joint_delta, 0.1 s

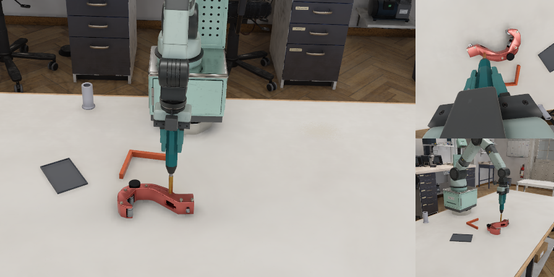R joints 1 34 -1 108 0 38 3, 466 -46 210, 0 -1 -100, -8 -100 1, 32. Camera 1730 -39 1091, -83 6 -56, 4 100 5

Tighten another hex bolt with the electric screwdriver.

R503496503498503506497468
